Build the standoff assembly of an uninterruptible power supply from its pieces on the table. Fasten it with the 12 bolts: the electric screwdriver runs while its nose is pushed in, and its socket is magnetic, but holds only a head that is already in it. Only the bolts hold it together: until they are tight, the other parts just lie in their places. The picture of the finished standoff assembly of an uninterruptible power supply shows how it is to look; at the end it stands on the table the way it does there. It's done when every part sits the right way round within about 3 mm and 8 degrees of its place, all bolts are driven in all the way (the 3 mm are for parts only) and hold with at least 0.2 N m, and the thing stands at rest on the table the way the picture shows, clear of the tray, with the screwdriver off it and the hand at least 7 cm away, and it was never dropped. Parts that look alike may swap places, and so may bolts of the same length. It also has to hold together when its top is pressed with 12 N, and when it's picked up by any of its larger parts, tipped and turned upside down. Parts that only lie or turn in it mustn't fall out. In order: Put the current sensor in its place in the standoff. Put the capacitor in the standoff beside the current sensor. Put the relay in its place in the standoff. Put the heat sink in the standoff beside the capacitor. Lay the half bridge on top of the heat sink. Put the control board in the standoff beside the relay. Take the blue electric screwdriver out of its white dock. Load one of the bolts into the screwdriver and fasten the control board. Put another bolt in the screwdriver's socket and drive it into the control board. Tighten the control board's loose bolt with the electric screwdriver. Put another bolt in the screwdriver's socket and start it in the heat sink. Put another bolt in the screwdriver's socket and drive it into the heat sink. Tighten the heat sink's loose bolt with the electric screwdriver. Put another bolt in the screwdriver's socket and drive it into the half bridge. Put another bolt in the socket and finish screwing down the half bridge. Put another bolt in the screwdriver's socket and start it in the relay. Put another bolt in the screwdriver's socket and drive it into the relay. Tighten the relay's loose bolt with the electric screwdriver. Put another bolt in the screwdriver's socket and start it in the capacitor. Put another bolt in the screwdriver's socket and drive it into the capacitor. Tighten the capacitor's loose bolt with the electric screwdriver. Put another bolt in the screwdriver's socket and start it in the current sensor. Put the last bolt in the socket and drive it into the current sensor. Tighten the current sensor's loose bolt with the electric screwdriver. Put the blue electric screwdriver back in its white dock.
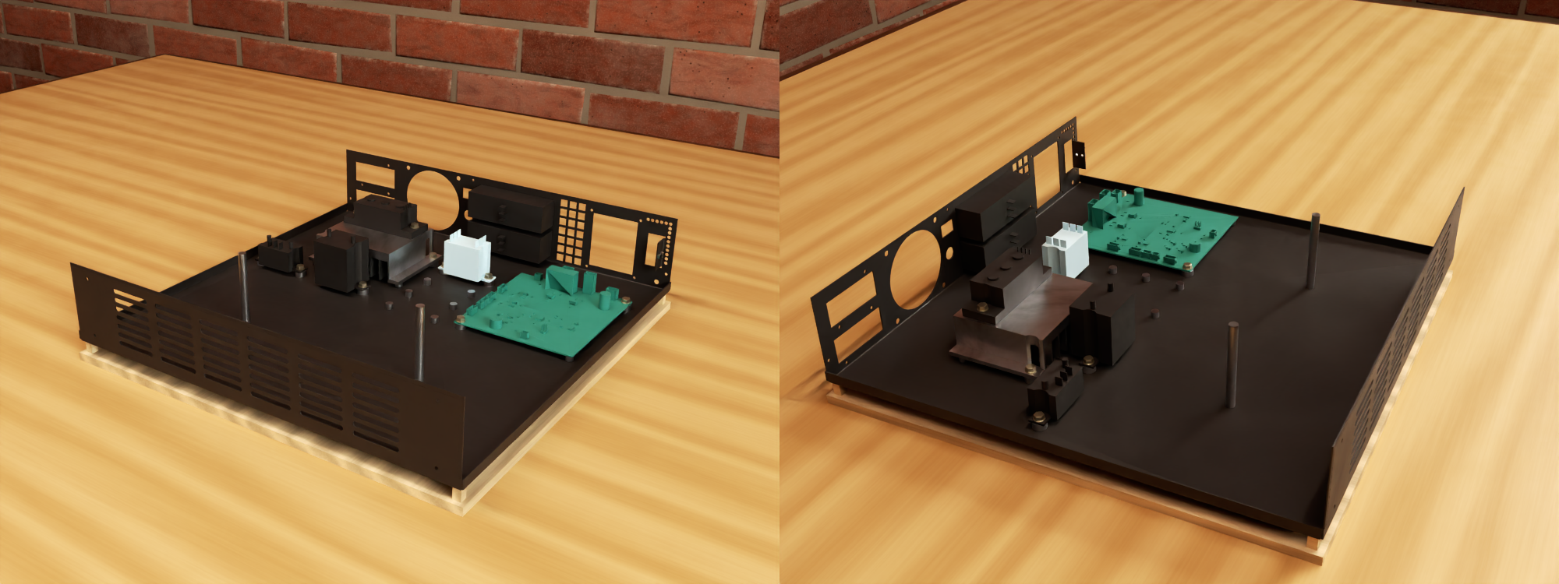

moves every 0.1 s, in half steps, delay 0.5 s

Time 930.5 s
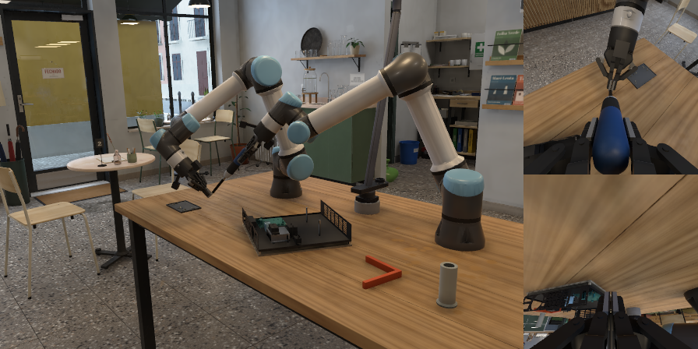C513 R444619677564576488519500598001 L479584671433574512502485599032

L499504498
L499504498
L498504501
hold
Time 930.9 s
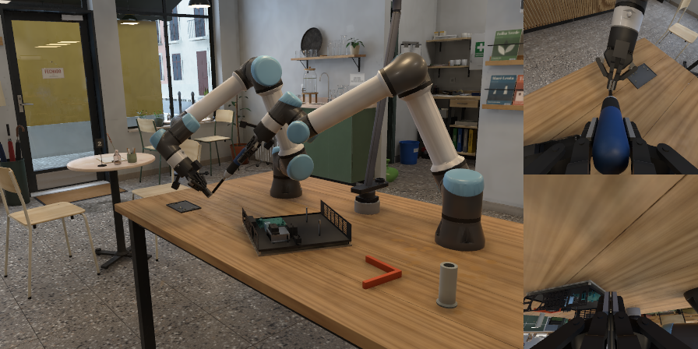C513 R444619678564576488519500598001 L479583672434574512502486599032

hold
hold
hold
hold
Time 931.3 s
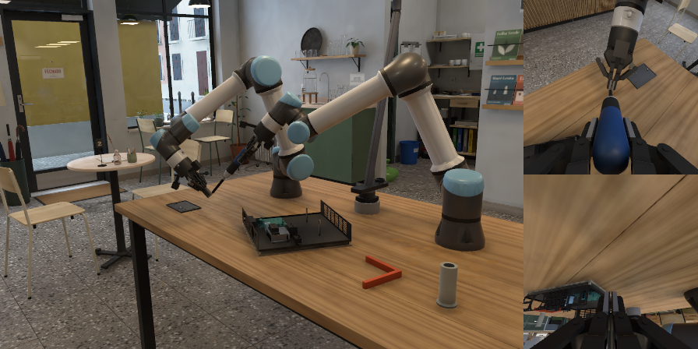C513 R444619678564576488519500598001 L479584671433574512502486599032

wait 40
L501498497
L502494499
L500498500
L498500501
L497502497
hold
L501502497
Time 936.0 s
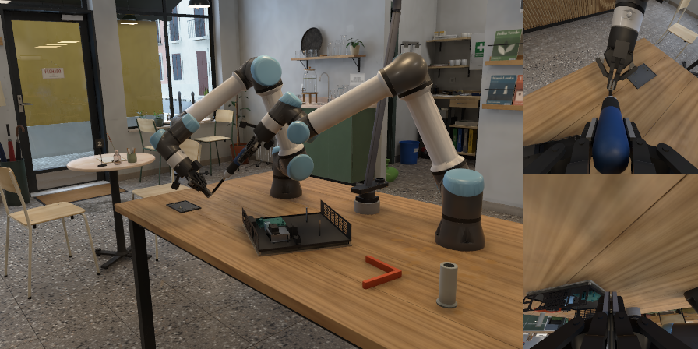C513 R444618677564576488519500598001 L479583671433574512502486599032

L503502501
L499500504
L498498505
L496496501
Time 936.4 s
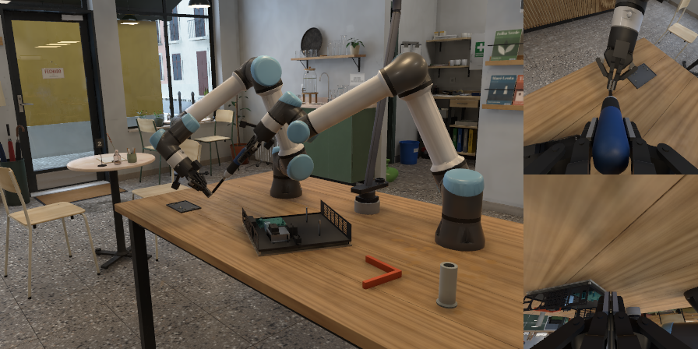C513 R444618677564576488519500598001 L479583671434574512502486599032

L496498499
L497500497
R502500499 L499502496
L501502497
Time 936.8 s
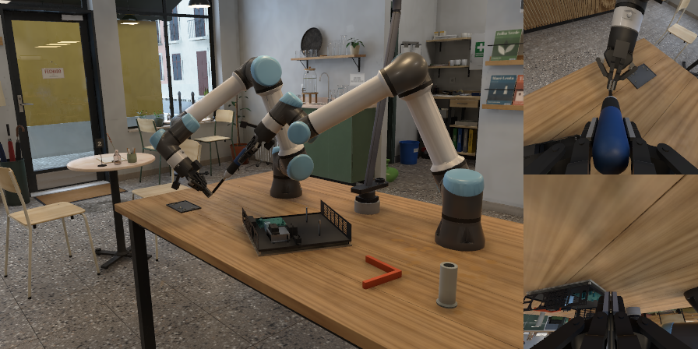C513 R444618677564576488519500598001 L479583671433574512502486599032

L501502502
L499500503
L497498503
L496500501
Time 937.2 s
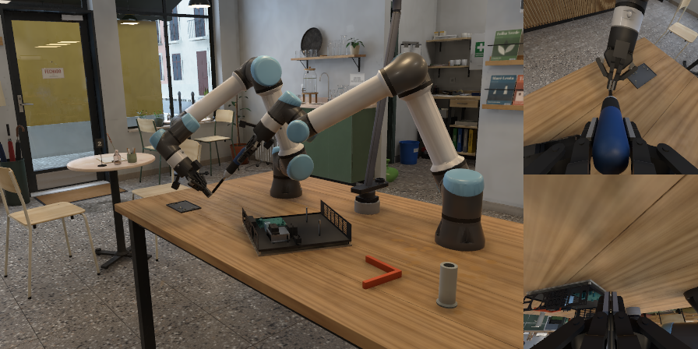C513 R444618677564576488519500598001 L478583671434574512502486599032

hold
L497502499
hold
hold
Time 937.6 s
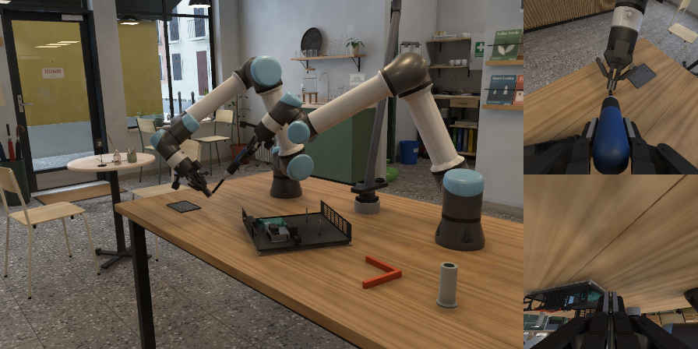C513 R444619677564576488519500598001 L479583671434574512502486599032

hold
hold
hold
hold
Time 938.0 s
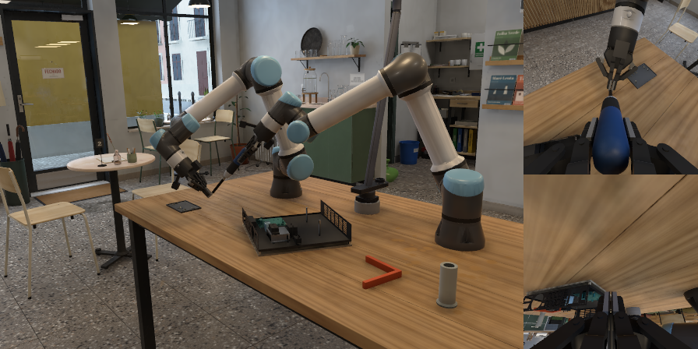C513 R444619677564576488519500598001 L479583671434574512502486599032

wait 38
L496502501
L494506502
L492506501
L494506500
L494506500
hold
hold
L494506500
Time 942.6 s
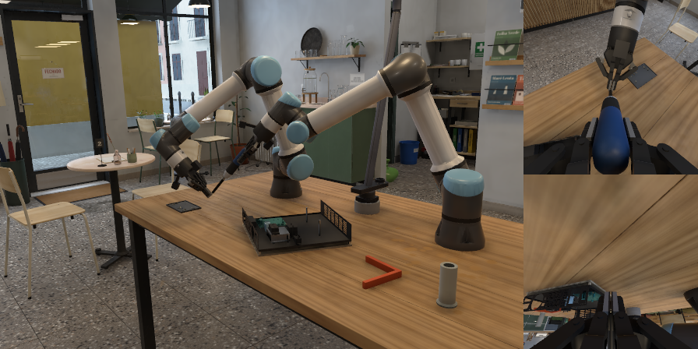C513 R444619677564576488519500598001 L478584672434574512502486599032

L496504501
L500500500
hold
hold
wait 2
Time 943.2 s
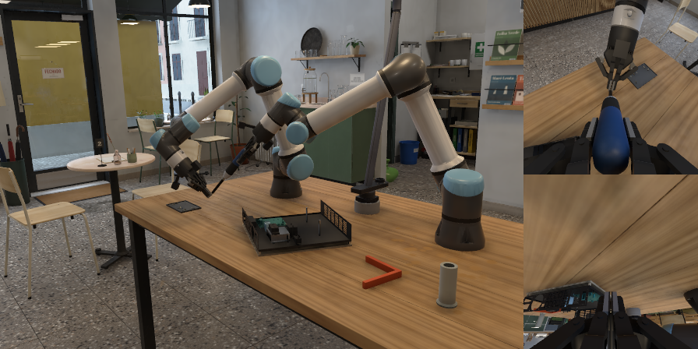C513 R444619678564576488519500598001 L478584672434574512502486599032

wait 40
L494504500
L494506500
L494506502
L494506502
L494506500
L494506500
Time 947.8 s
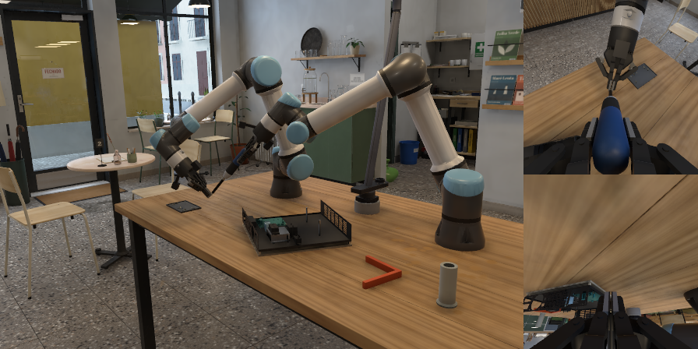C513 R444619678564576488519500598001 L478584672434574512502486599032

L496504501
L498502501
hold
L497502499
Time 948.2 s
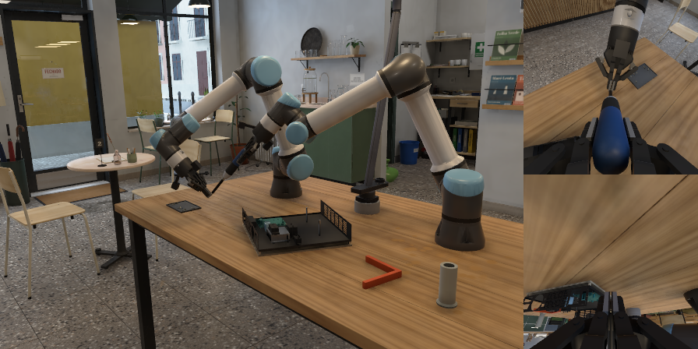C513 R444619678564576488519500598001 L478584672434574512502486599032

hold
hold
hold
hold
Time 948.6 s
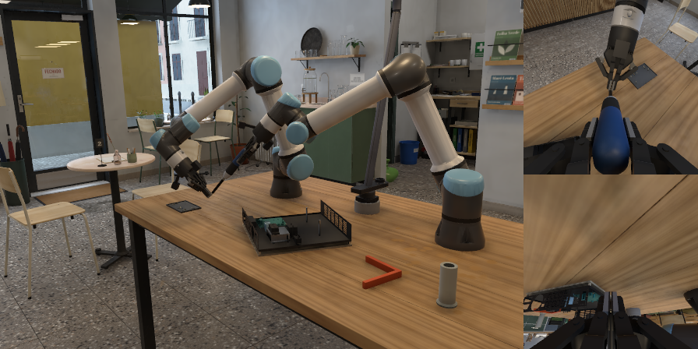C513 R444619678564576488519500598001 L478584672434574512502486599032

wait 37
L494506502
L492508501
hold
L494506500
L494508500
hold
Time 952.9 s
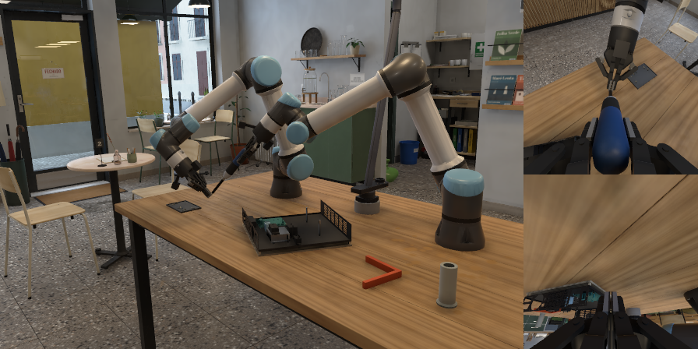C513 R444619678564576488519500598001 L478584671434574512502486599032

L494506502
L496502501
L498502501
hold
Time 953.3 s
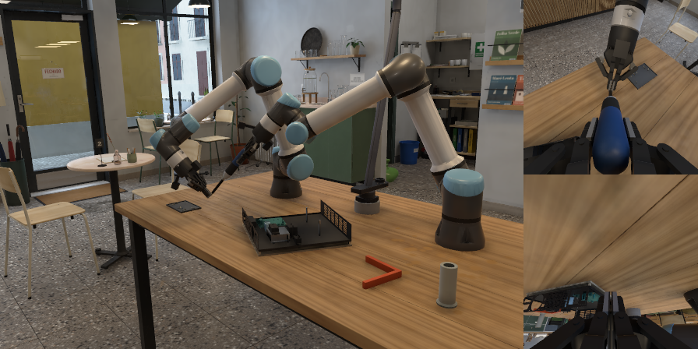C513 R444619678564576488519500598002 L477584672434574512502486599032

hold
hold
hold
hold
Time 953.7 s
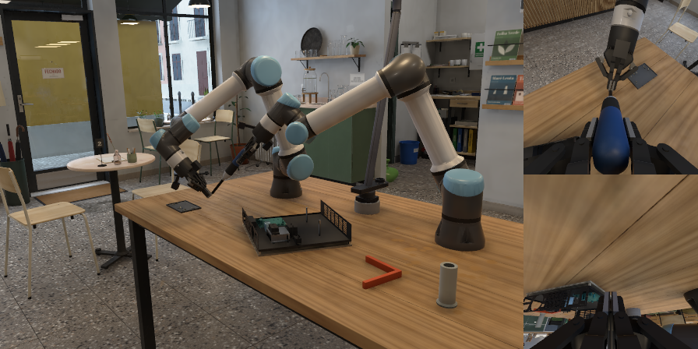C513 R444619678564576488519500598001 L478584672434574512502486599032

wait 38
L500498500
L506492498
L508490497
L508492497
L508488499
L508486499
L506490500
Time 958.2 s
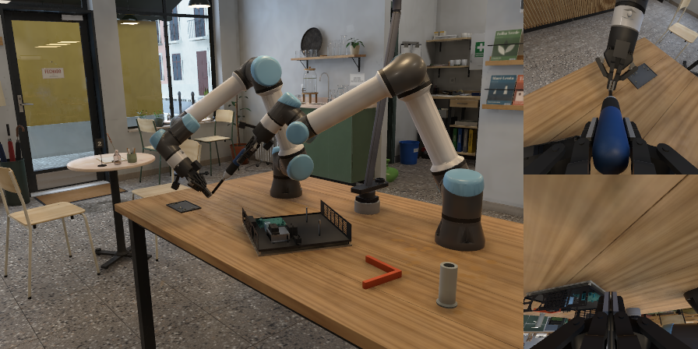C513 R444619678564576488519500598001 L478584671434574512502486599032

L502494499
R500502500
L500498500
hold
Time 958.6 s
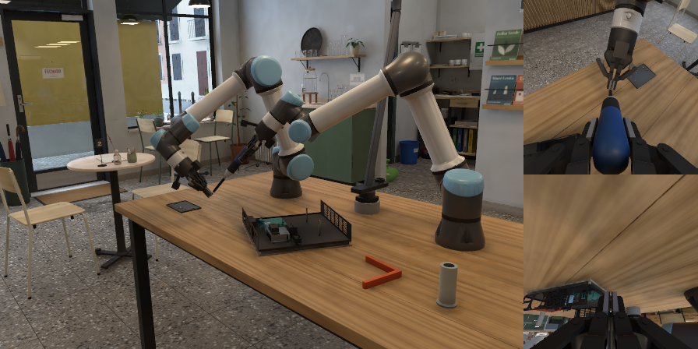C513 R445618677564576488519500598001 L480582671433574512502486599032

hold
hold
hold
hold
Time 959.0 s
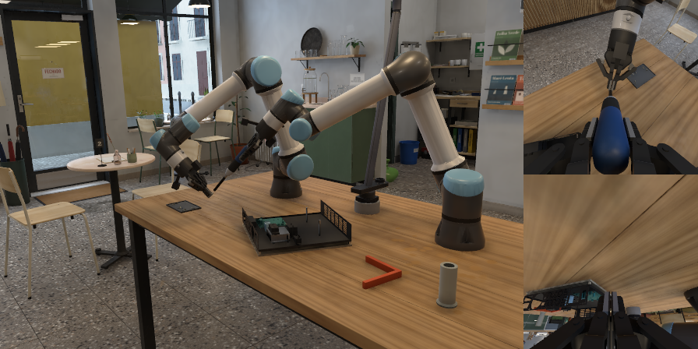C513 R445619677564575488519500598001 L480581671433574512502486599032

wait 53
L496504501
L492510501
L492510501
R500498500 L494506500
L496504499
L497502497
L499502498
L502502499
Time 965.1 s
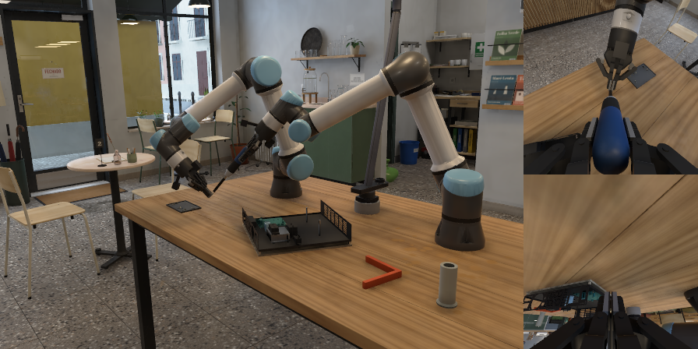C513 R445619677564575488519500598001 L479583671434574512502486599032

L501502502
L499500503
L497498503
L496498499
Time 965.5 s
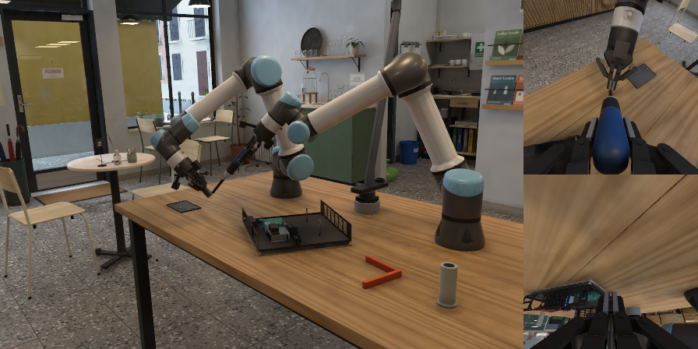C513 R444619677564576488519500598001 L478583671434574512502486599032

L497500499
L499502498
hold
L497502499
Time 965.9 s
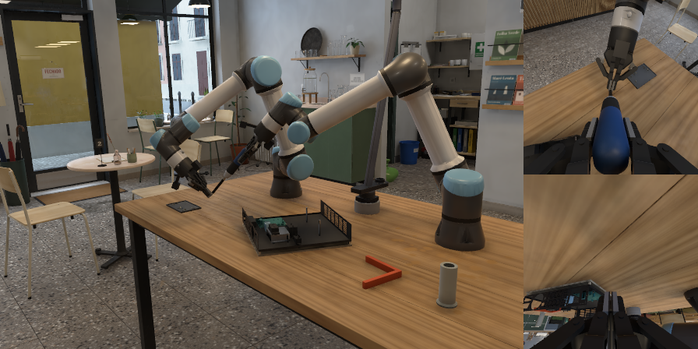C513 R444619677564576488519500598001 L479584671433574512502486599032

hold
L498502501
hold
hold
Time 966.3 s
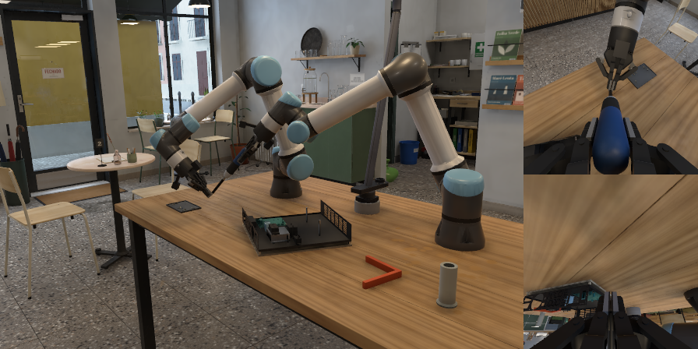C513 R444619677564576488519500598001 L478584671434574512502486599032

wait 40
L497504499
L496506499
L494508500
L494508502
L494508502
hold
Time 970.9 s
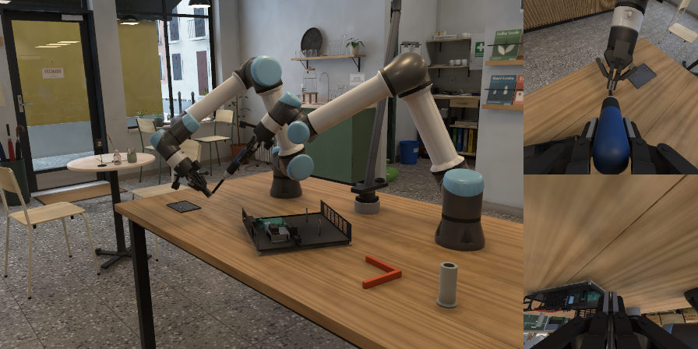C513 R444619677564576488519500598001 L478584671434574512502486599032

L494508500
hold
hold
L497504499
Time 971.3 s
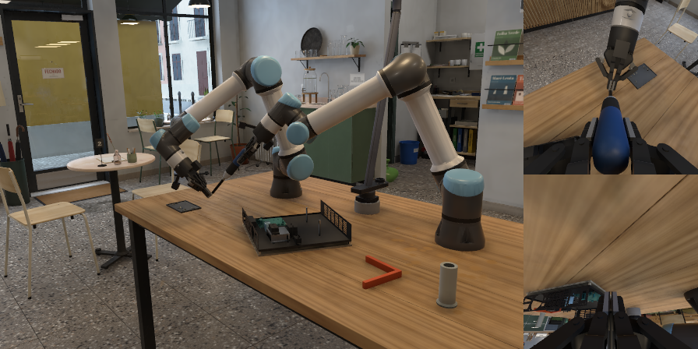C513 R444619677564576488519500598001 L478584671433574512502486599032

L500502500
hold
hold
L496504499
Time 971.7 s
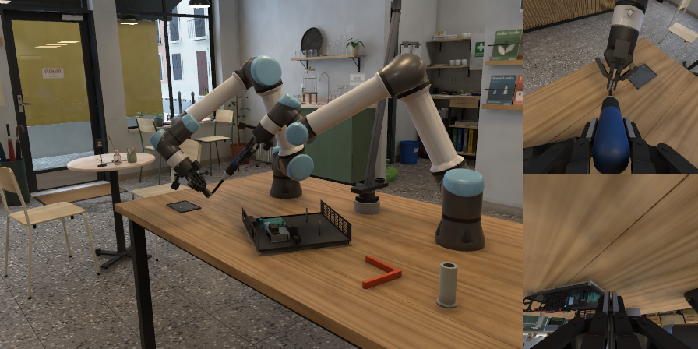C513 R444619678564576488519500598001 L478585672433574512502486599032

hold
hold
hold
hold
hold
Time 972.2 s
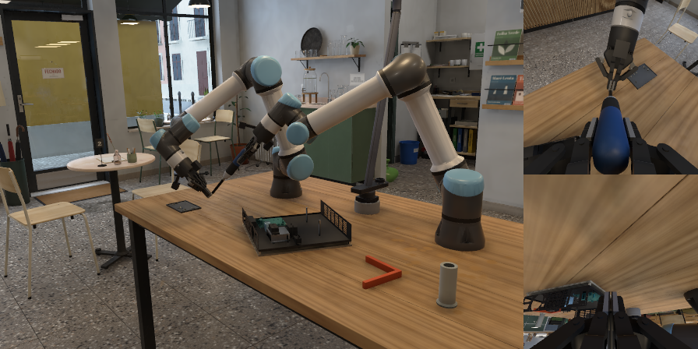C513 R444619678564576488519500598001 L478584671433574512502486599032

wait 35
L496506499
L494508500
L494510500
hold
L494508502
hold
L496506499
L499504498
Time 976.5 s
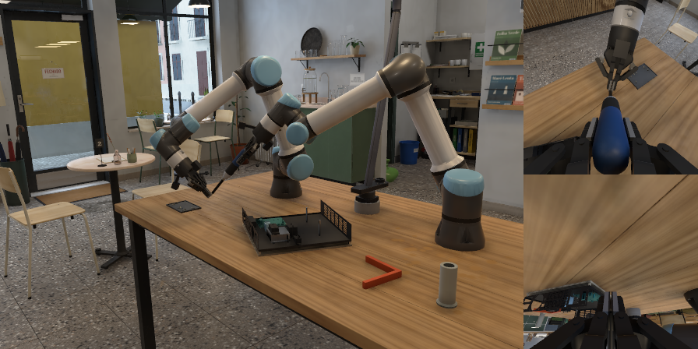C513 R444619678564576488519500598001 L478585671434574512502486599032

L499502498
hold
hold
hold
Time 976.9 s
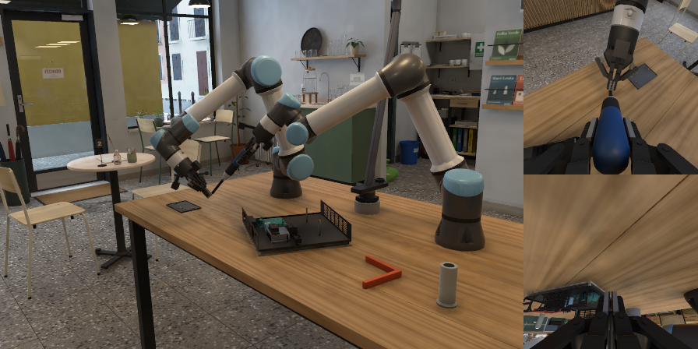C513 R444619678564576488519500598001 L477585672434574512502486599032

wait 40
L496506501
L494508500
L494510500
L494510500
hold
L494510500
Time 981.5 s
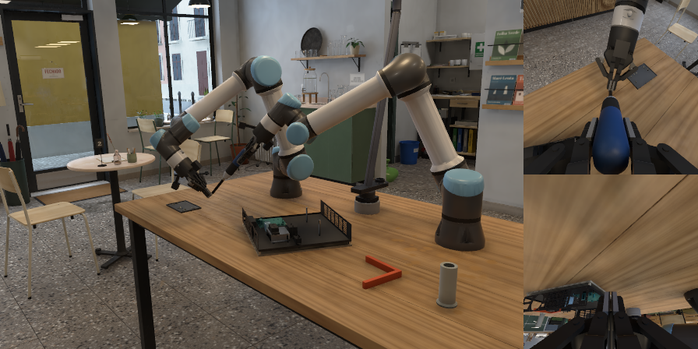C513 R444619678564576488519500598001 L478584671433574512502486599032

L494508500
L498504501
hold
hold
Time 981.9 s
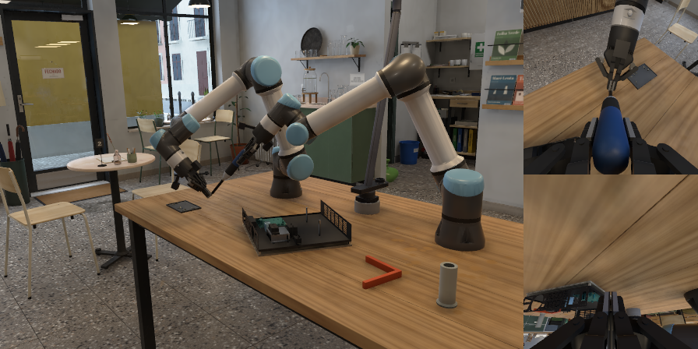C513 R444619678564576488519500598002 L477585671433574512502486599032

hold
hold
hold
hold
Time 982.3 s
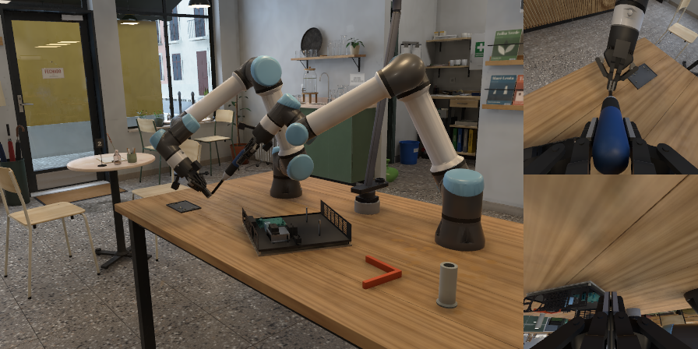C513 R444619678564576488519500598002 L477585672433574512502486599032

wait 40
L498504501
L502498499
L508494497
L508492497
L506490500
L508488499
L508488499
L506490498
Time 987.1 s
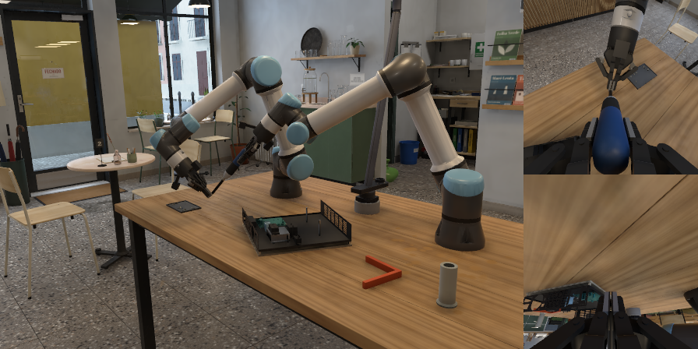C513 R444619677564576488519500598001 L478584671433574512502486599032

L502494499
hold
hold
hold
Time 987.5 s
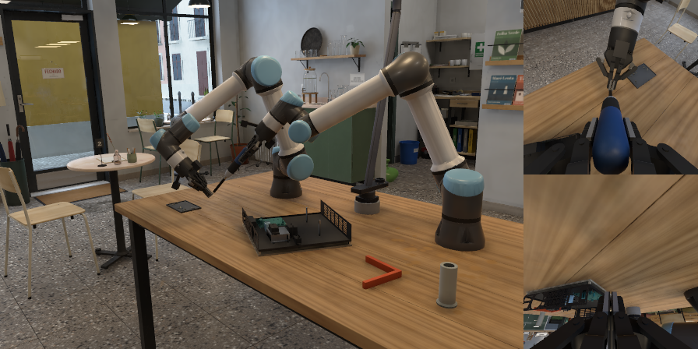C513 R445618677564576488519500598001 L480583671433574512502486599032

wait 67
L496502501
L490506501
L490508501
L494506500
L496504499
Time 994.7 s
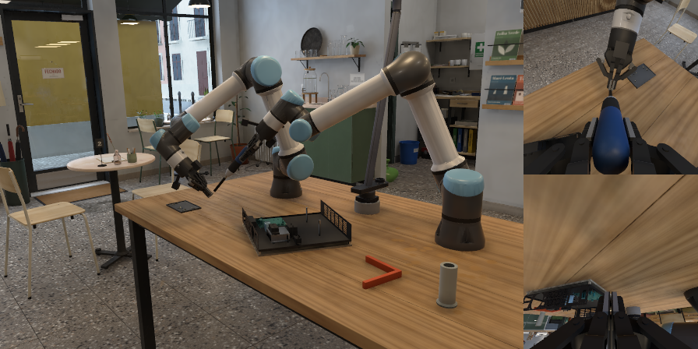C513 R445618677564575488519500598001 L480582671433574512502486599032

L497502499
L499502498
L502502499
L501502502
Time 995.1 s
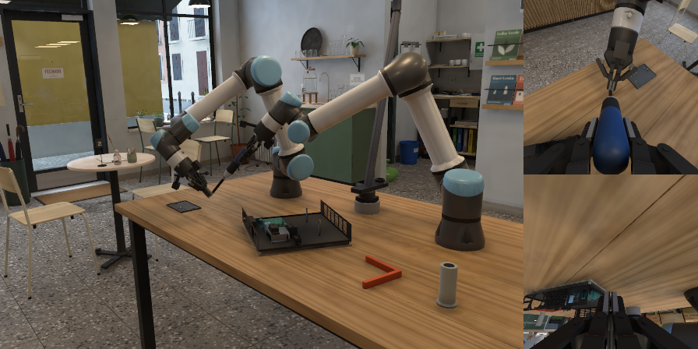C513 R445618677564576488519500598001 L479583671433574512502486599032

L499500504
L497498503
L496498499
L497500497
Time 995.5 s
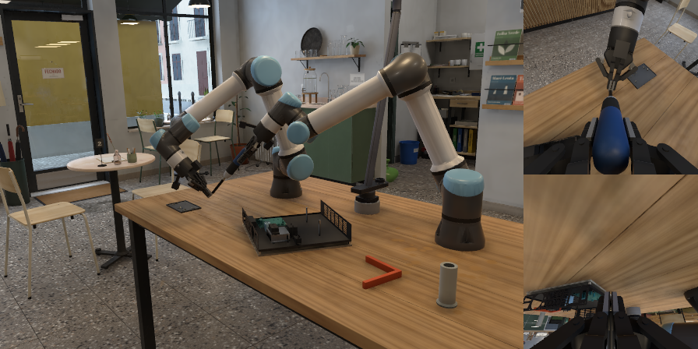C513 R444619677564576488519500598001 L478584671434574512502485599032

L499502498
hold
L498502501
hold
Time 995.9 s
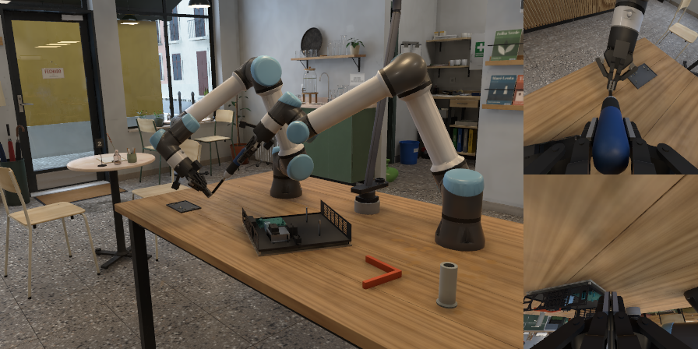C513 R444619677564576488519500598001 L478584672434574512502486599032

hold
hold
hold
hold
hold
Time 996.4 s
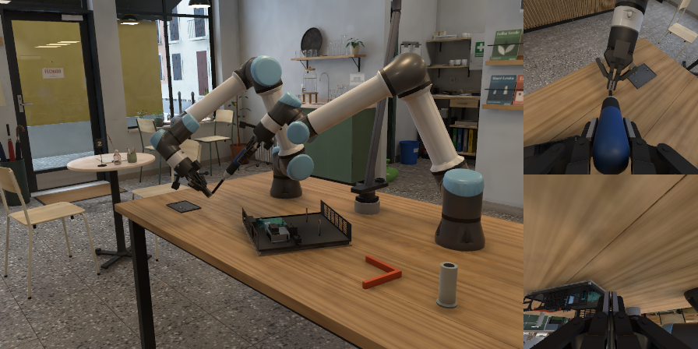C513 R444619677564576488519500598001 L478584671434574512502486599032

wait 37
L498500501
L502496499
hold
L498500501
L497502499
hold
L499502496
L502502499
L501502502
L499500504
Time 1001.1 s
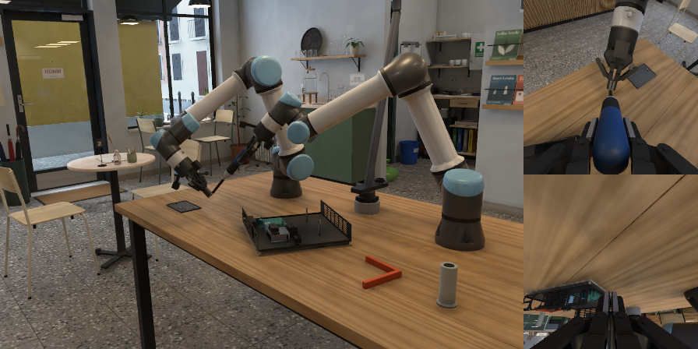C513 R444618677564576488519500598001 L478584671434574512502486599032

L497498503
L494498500
L495498498
L499500496
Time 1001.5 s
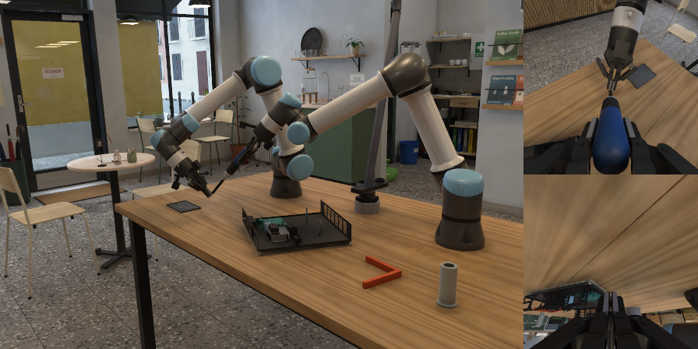C513 R444619677564576488519500598001 L479584671433573513502485599032

L501502497
L500502500
hold
L499500503
